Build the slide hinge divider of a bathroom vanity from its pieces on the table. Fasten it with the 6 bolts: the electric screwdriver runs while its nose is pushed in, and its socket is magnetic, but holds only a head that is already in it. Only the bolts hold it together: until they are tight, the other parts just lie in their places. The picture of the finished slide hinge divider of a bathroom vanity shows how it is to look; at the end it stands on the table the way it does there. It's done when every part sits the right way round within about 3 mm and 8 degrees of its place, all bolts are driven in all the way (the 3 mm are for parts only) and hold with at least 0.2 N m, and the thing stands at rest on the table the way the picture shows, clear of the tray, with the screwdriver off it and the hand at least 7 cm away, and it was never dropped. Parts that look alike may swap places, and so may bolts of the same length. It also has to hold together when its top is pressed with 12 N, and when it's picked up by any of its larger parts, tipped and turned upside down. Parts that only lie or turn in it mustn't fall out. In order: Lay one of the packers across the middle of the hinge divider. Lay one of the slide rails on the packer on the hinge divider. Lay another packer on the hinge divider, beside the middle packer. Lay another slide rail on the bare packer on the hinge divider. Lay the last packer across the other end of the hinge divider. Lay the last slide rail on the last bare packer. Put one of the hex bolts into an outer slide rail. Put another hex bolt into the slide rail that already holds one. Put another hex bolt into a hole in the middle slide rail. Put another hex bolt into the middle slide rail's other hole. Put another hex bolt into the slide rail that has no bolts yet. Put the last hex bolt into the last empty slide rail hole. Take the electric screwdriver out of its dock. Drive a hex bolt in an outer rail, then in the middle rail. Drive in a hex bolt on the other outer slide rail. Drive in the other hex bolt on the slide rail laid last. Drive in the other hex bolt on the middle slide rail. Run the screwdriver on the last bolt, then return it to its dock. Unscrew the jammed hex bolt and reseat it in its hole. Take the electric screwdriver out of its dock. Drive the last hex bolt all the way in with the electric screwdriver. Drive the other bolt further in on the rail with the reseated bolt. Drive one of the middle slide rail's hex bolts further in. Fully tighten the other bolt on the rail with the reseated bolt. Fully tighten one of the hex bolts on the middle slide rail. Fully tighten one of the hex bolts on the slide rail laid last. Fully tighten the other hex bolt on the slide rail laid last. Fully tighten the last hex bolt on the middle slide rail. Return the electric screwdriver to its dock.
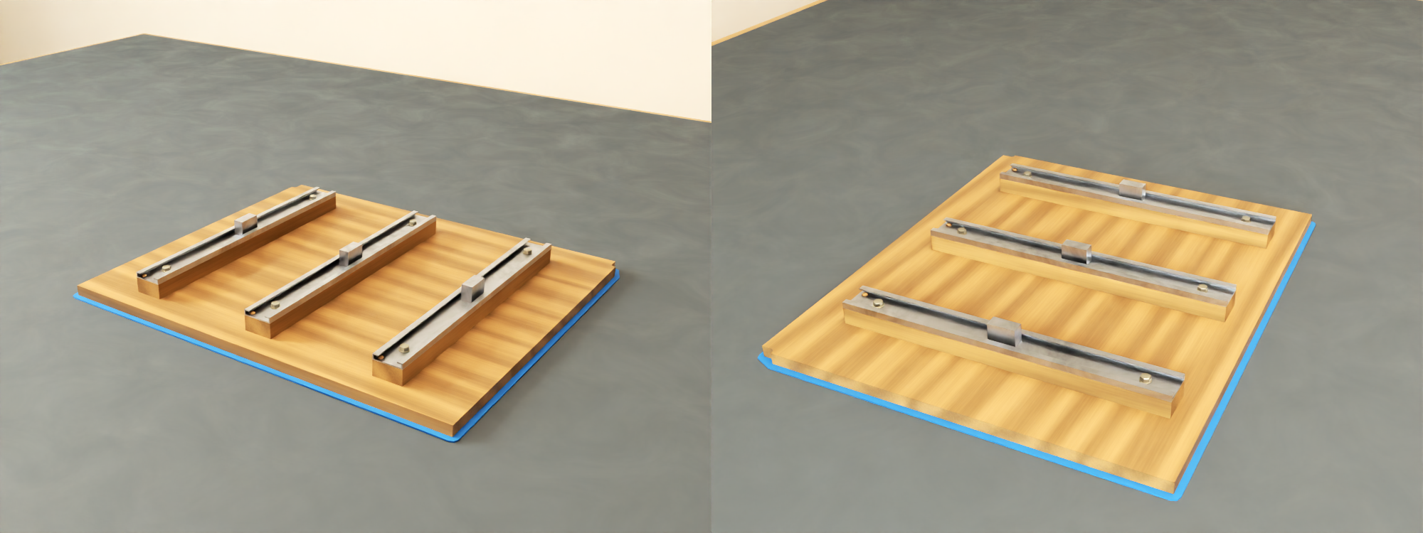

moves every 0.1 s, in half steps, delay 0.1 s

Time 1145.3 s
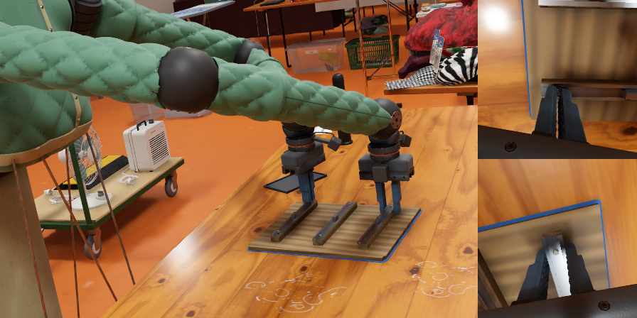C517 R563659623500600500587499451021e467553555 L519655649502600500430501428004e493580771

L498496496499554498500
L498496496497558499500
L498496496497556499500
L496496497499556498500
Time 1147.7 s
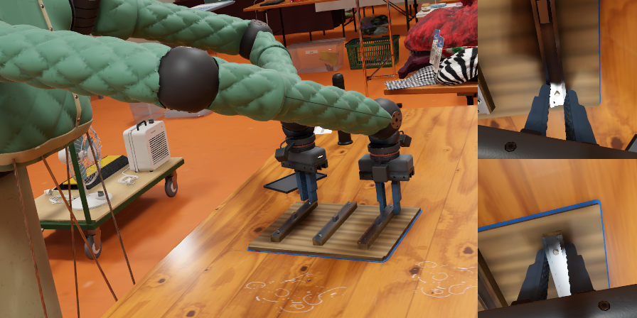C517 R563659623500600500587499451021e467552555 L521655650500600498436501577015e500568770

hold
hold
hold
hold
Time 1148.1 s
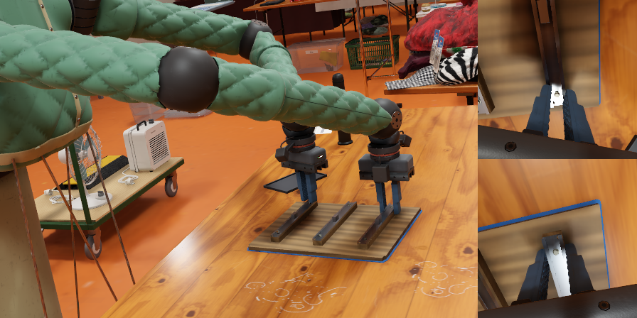C517 R563659623500600500587500451021e467552555 L521655650500600498436501577015e499568770

hold
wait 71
L497496499500480500500
L499496498500442500500
L499496498500416500500
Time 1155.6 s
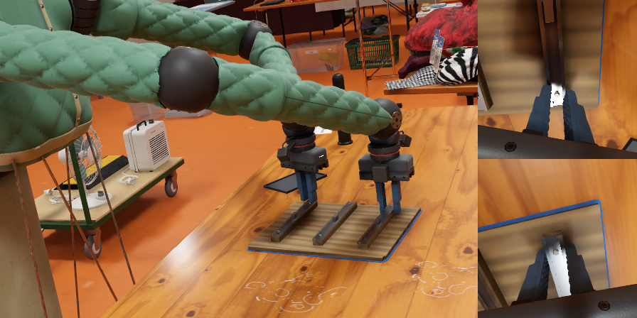C517 R563659623500600500587500451021e467552555 L521655650500600498427501569015e499568770

L497498499500408500500
L497498499500406500500e494524496
L497498499500406500500
L497496499500406500500
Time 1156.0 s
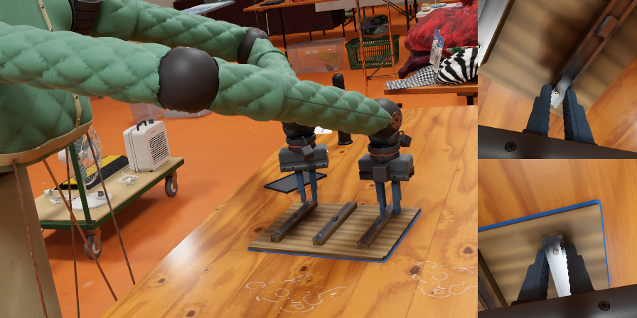C517 R563659623500600500587499451021e467552555 L520655650501600498400501508015e497573770

L497496499500406500500
L498498501500406500500e490524494
L498498501500404500500
L497496499500408500500
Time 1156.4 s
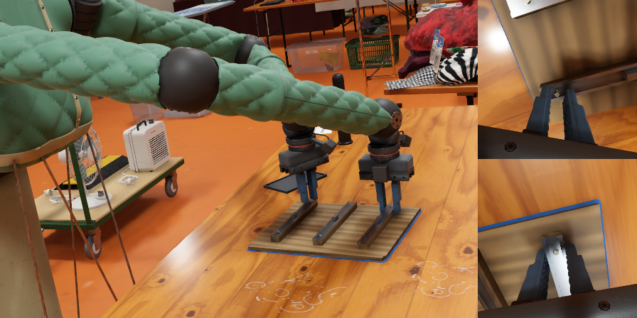C517 R563659623500600500587500451021e467552555 L520655649503600499425501434015e494579771

L496498500501408502500
L497498499500428500500
L497498499500464500500
hold
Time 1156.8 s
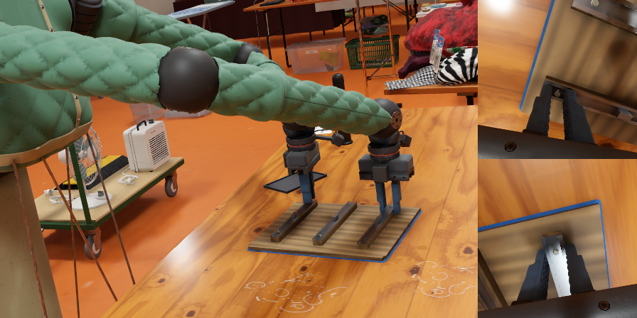C517 R563659623500600500587500451021e467553555 L520655649502600500466501406015e491584771

hold
hold
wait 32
L497496499502500499484
hold
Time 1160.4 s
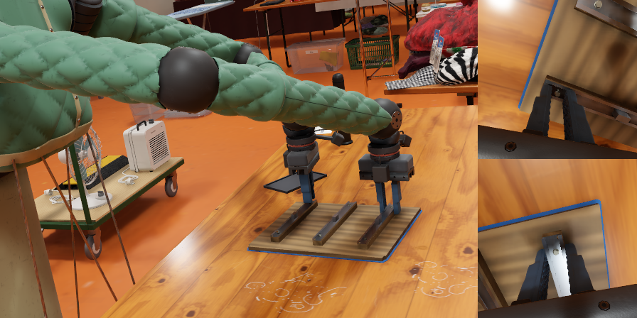C517 R563659623500600500587500451021e467553555 L520655649502600501465501406015e491584771

hold
hold
hold
hold
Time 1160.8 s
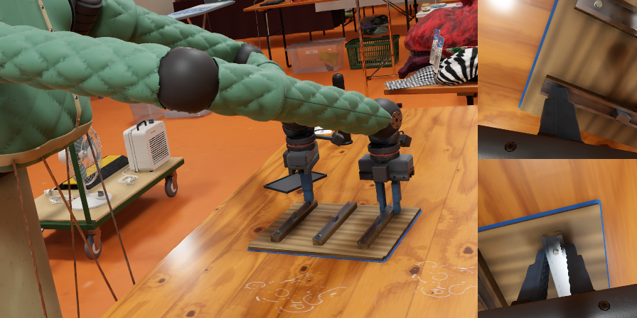C517 R563659623500600500587500451021e467553555 L520655649502600501465502406000e491584771

hold
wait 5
L497498499
L497498499500500500516
hold
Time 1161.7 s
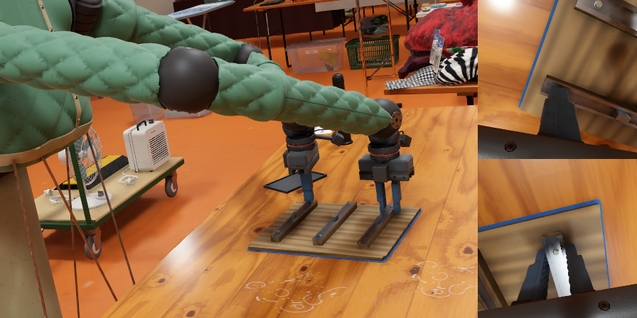C517 R563659623500600500587500451021e467553555 L520655649502600501465502406000e491584771

hold
hold
hold
hold
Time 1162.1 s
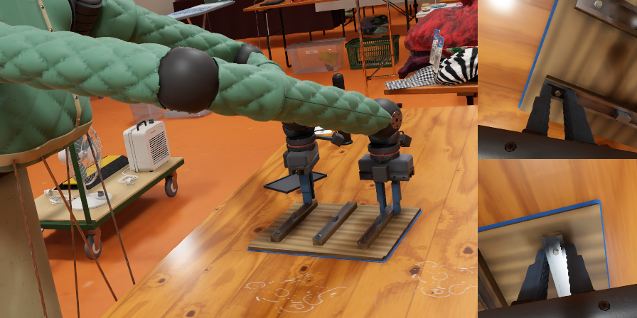C517 R563659623500600500587500451021e467553555 L520655649502600501465502406016e491584771

hold
hold
hold
hold
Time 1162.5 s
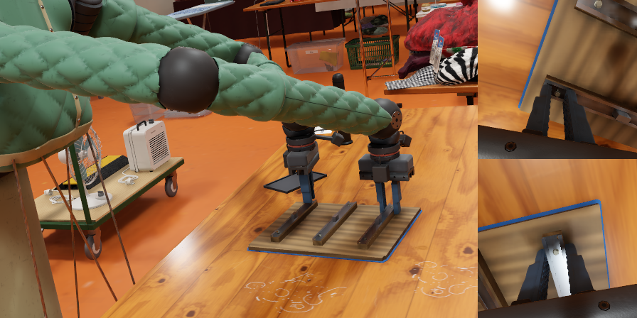C517 R563659623500600500587500451021e467553555 L520655649502600501465502406016e491584771

hold
hold
hold
hold
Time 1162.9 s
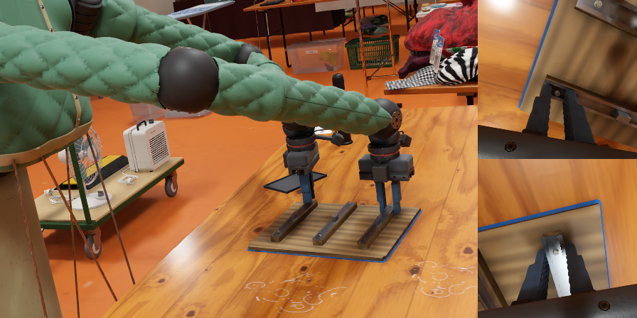C517 R563659623500600500587500451021e467553555 L520655649502600501465502406016e491584771

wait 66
L497498499
L497500499
hold
hold
hold
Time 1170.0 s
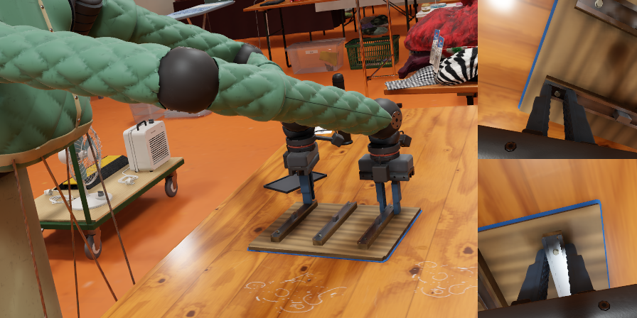C517 R563659623500600500587500451021e467553555 L520655649502600501465502406016e491584771

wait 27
L499498498500500500484
hold
L497496499
hold
hold
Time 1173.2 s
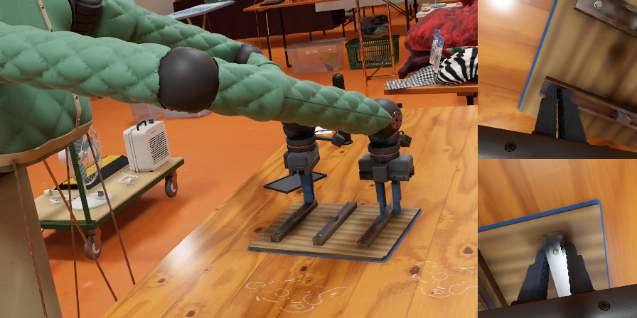C517 R563659623500600500587500451021e467553555 L520655649502600501465501406004e491584771

hold
hold
hold
hold
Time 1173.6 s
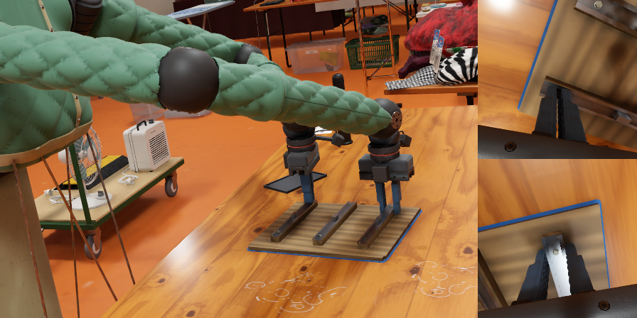C517 R563659623500600500587500451021e467553555 L520655649502600501465501406004e491584771

hold
hold
hold
hold
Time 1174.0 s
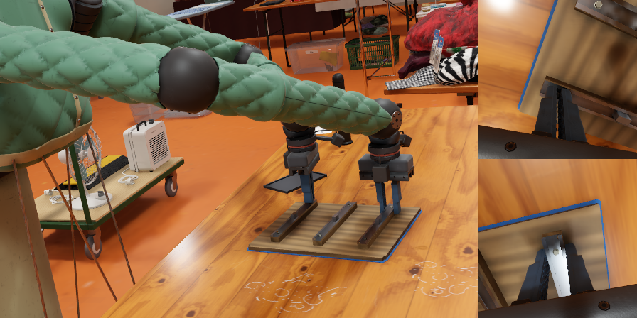C517 R563659623500600500587500451021e467552555 L520655649502600501465501406004e491584771

L497496499500512500500
L497496499500534500500e511488495
L497496499500550500500
L497498499500556500500
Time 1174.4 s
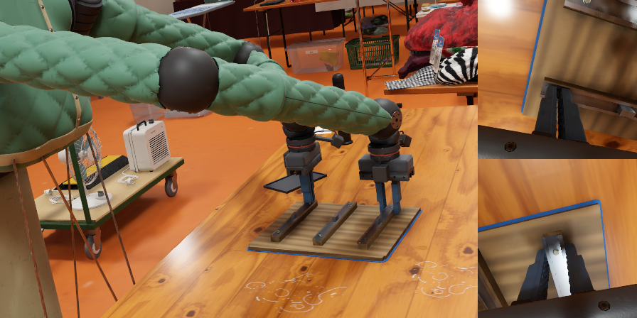C517 R563659623500600500587500451021e467553555 L520655649503600500450501413004e492582771

L497498499500556500500
L497498499500556500500
L497496499500554500500
L497496499500554500500
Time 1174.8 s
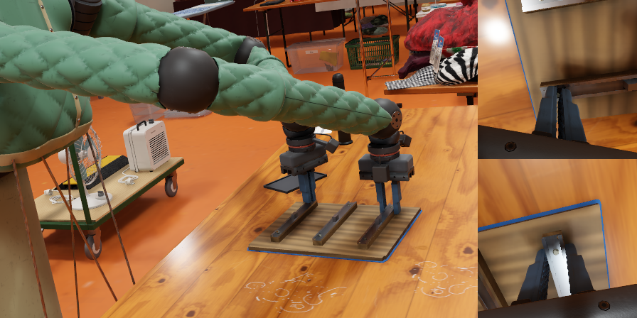C517 R563659623500600500587500451021e467553555 L520655649502600499417501445004e494579771

L497496499500556500500e513484491
L496496500500556500500
L497496499500556500500
L497496499500556500500
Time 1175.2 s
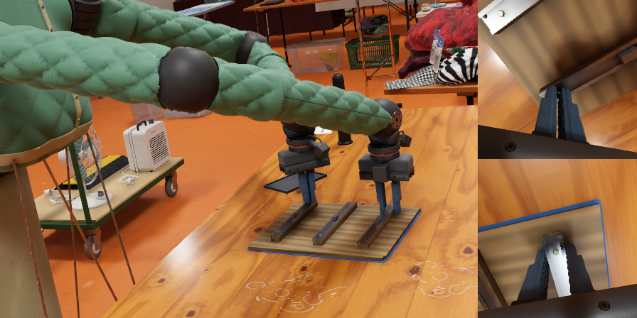C517 R563659623500600500587500451021e467553555 L520655650502600498402501478004e495576771

L497496499502556499500
L497496499501556497500
L497496499500556500500
L497496499500556500500
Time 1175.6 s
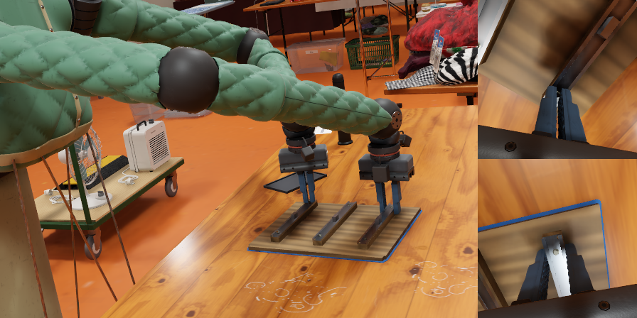C517 R563659623500600500587500451021e467552555 L520655650501600498402502520004e497573770

L497496499500556500500e512486492
L497496499500556500500
L497496499500556500500
L497496499500556500500
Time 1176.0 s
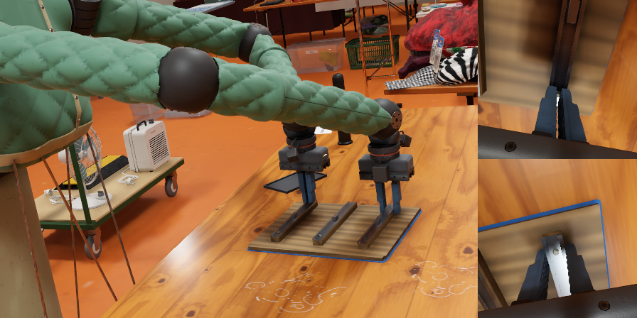C517 R563659623500600500587500451021e467553555 L521655650500600498419501558004e499570770

L496496500500544500500
L496498500500520500500
hold
hold
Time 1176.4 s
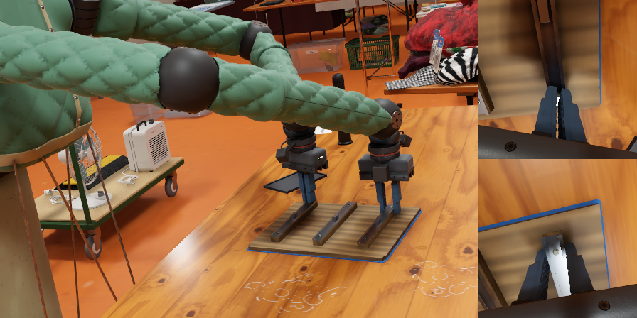C517 R563659623500600500587500451021e467552555 L521655650499600498436501577004e499568770

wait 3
L497498499500500500515
L497498499500500500511
hold
L497496499
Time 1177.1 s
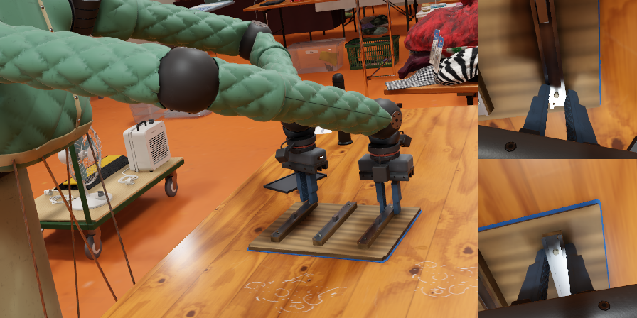C517 R563659623500600500587499451021e467553555 L521656650499600498436501577015e499569770

hold
hold
hold
hold
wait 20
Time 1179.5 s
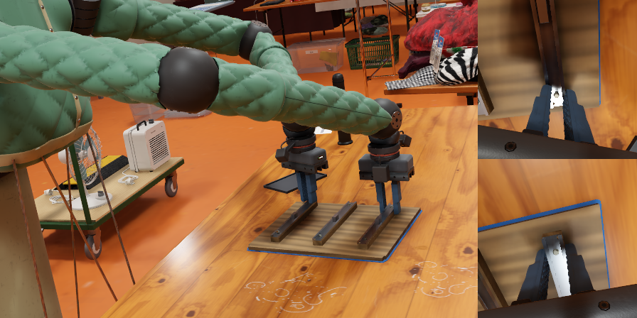C517 R563659623500600500587500451021e467553555 L521655650499600498436501577015e499569770

hold
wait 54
R497498499500500500515
hold
hold
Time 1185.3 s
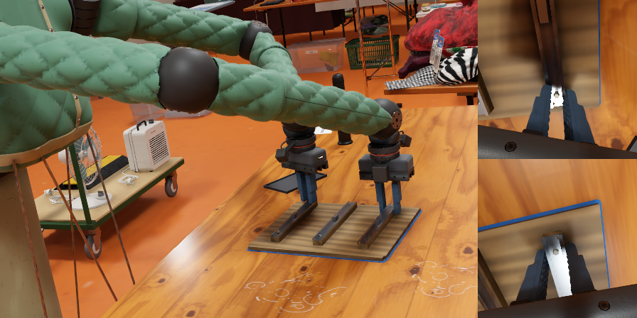C517 R563659623500600500587500451033e467553555 L521655650499600498436501577015e499569770

hold
R497482499 L497486499
R496460497 L499468498
R496438497 L499450498
